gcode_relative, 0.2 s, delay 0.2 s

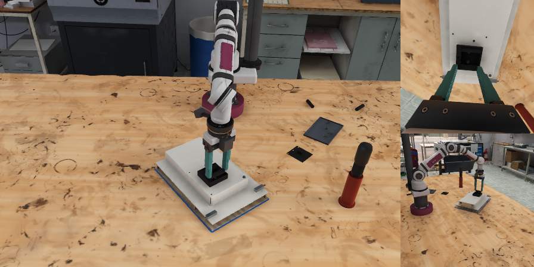R 493 -26 110, -2 -2 -100, -61 80 0, 48. Camera 1276 -46 815, -80 -3 -60, -4 100 0

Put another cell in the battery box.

G91 G1 X0.3 Y0.5 Z-2.3 A0.0 B0.0 C0.0 S38.1
